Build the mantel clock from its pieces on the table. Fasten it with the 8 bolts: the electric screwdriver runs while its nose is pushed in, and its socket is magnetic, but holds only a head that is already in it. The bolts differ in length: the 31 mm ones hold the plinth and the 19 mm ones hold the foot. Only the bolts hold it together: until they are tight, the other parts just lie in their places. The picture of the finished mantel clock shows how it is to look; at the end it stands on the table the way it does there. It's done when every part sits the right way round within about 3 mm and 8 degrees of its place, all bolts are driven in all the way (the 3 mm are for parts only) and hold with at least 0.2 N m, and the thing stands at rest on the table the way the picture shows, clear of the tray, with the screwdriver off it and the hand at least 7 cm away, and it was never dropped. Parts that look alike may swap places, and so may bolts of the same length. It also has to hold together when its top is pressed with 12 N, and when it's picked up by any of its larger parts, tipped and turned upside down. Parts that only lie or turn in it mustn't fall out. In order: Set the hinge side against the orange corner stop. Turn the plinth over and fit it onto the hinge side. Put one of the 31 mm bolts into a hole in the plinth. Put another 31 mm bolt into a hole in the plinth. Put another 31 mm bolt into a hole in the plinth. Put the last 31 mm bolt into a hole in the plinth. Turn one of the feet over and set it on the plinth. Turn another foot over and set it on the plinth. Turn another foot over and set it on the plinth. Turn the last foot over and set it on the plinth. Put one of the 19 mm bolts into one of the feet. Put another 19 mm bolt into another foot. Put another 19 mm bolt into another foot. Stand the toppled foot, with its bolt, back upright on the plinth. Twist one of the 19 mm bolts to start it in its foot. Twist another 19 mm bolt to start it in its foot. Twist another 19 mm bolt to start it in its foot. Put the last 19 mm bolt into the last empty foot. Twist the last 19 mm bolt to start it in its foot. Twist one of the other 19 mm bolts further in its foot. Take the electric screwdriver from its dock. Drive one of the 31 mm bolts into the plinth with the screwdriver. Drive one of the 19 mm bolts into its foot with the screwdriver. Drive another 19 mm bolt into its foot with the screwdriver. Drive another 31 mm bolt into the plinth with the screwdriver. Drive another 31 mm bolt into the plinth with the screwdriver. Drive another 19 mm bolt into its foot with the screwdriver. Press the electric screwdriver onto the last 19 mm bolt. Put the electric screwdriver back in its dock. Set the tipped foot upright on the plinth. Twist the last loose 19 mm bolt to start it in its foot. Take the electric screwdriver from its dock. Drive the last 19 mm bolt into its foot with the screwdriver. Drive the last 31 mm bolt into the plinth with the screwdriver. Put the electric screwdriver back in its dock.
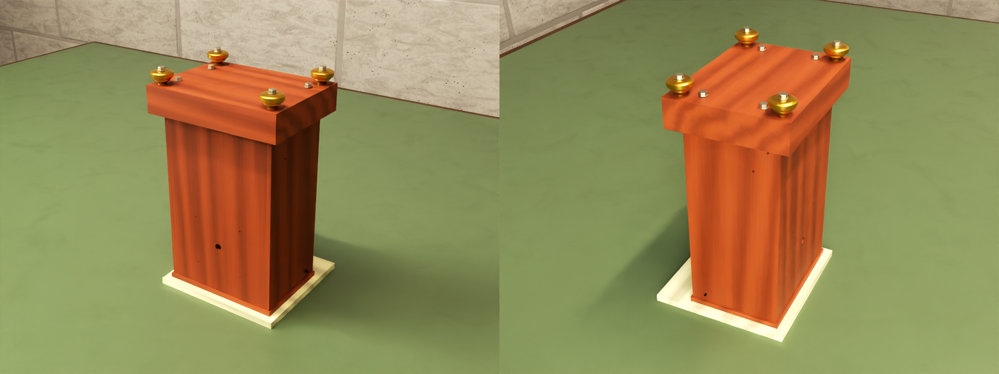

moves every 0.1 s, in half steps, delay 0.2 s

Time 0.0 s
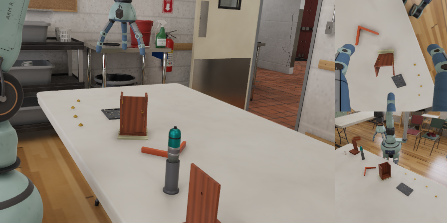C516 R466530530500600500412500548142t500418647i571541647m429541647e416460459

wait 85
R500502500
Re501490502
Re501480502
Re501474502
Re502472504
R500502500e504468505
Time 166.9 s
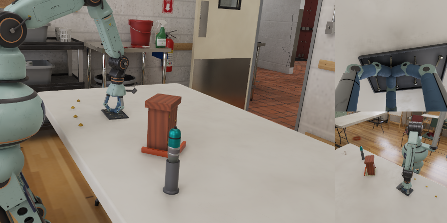C516 R444621635494600498475497403001t500492632i507504632m493504632e420484600

R500486500i494497496
R500482500
R500480500
R502482499
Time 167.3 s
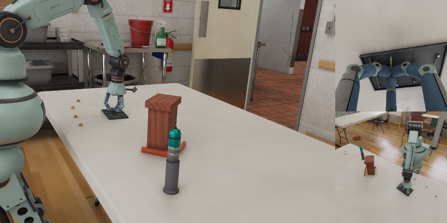C516 R444618635494600498476497403001t500492632i507504632m493504632e419482599

hold
R500498500
hold
hold
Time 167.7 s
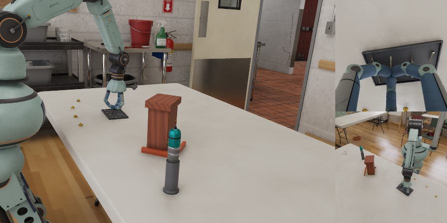C516 R444616635494600498476497403001t500492632i507504632m493504632e419480598

hold
hold
hold
hold
Rm505497496
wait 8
Rm505497497
Ri494496495
hold
hold
hold
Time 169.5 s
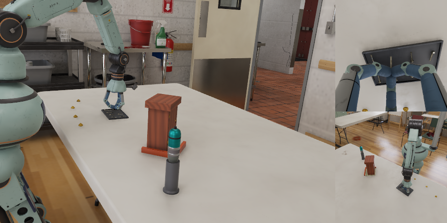C516 R444616635494600498476497403001t500492632i507504632m493504632e419480598

Rt500504497
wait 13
R503492497499498498500
R510480489497492499500
R517470479493484499500m504497497
R525470467490476498500
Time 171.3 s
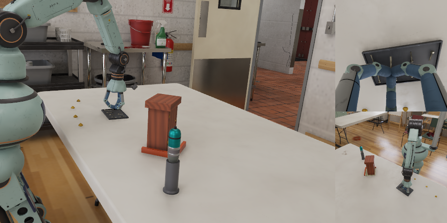C516 R445614635495600498477496403001t500492632i507504632m493504632e419479598

R531470461488472498500
R532468458487470499500
R536468456486468497500
R537468456484468498500
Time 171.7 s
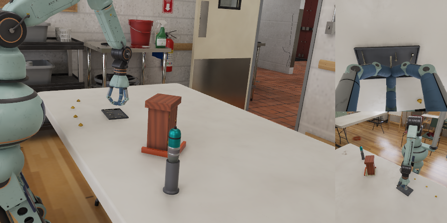C516 R450608627497599490495490401001t500492632i507504632m493504632e420474594

R535468454482468499500
R535468454481468497500
R535468454481470497500
R536470456480470500500
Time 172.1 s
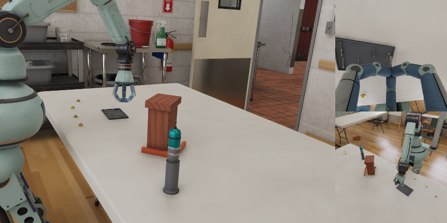C516 R458600617502598478519478404001t500492632i507504632m493504632e421471590

R537468456480470500500
R537468456480472500500
R534468457478472501500
R534468457477472501500
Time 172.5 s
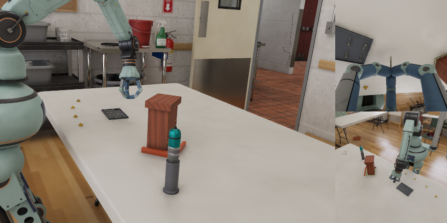C516 R467593606509594466540465415001t500492632i507504632m493504632e422468587

R534468457476472500500
R534470457476474500500
R533468455475474502500
R533468455473476503500
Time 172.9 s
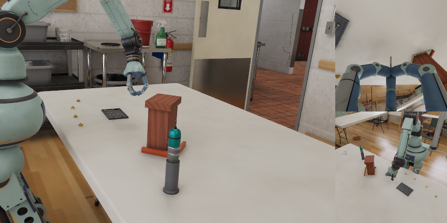C516 R475586596517587453557453433001t500492632i507504632m493504632e422467585

R534470457473478503500
R534470457473476503500
R532470458472478506500
R533470455472480506500m504498498
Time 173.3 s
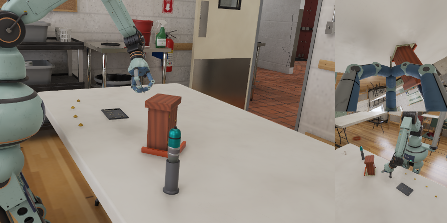C516 R482579586524577441569444455001t500492632i507504632m493504632e423466583

R535472454469480505500
R533474455469480505500
R533476455470482506500
R537476454468484507500
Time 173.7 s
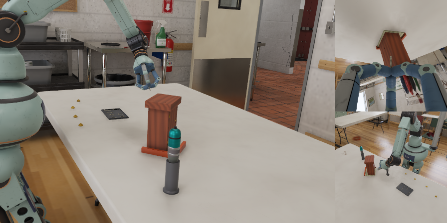C516 R490572575531564430577440479001t500492632i507504632m493504632e426467582

R540478452468486507500
R540480452468488507500
R538482451466488508500i494496494
R539488448466490508500
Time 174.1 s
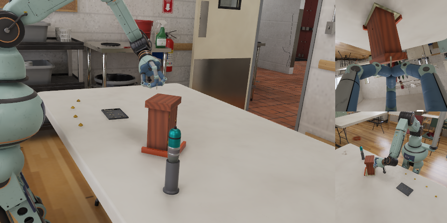C516 R498566565536549421582443502001t500492632i507504632m493504632e430471580

R541490448466492508500
R540490450467492510500
R536490452471494508500
R531494456475496507500
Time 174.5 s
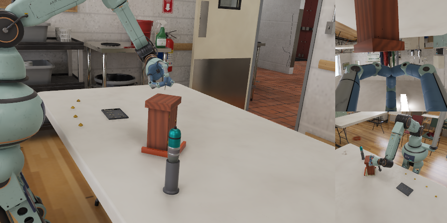C516 R507563553539531413585452522001t500492632i507504632m493504632e436477577

R524500466478496505500
R518506477485498504500
R512510486492498501500
hold
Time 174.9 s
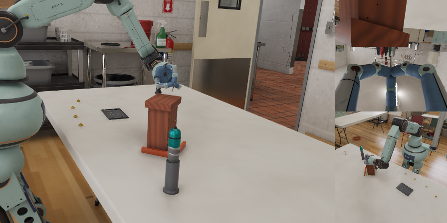C516 R514561544540517410587462532001t500492632i507504632m493504632e441484574

hold
hold
hold
hold
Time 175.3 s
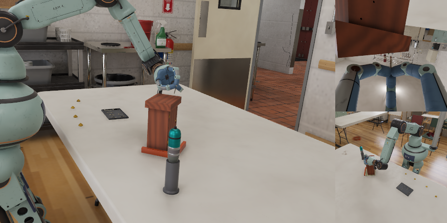C516 R515562543541515410587463533001t500492632i507504632m493504632e441484574

hold
Ri493496494
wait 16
Ri494497495m506497495
R503502501
R503502503i494497496
hold
hold
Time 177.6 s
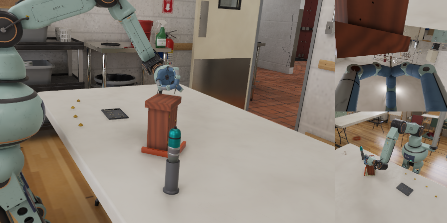C516 R515563543541515410587463533000t500492632i507504632m493504632e441485574

hold
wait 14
R500502500
R498504501502500499500
R498506501
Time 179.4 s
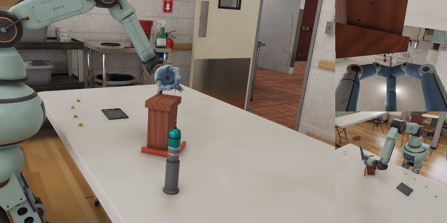C516 R515563543541515410587463533000t500492632i507504632m493504632e441485574

R500506500
R500508500
R500508500
R500506500
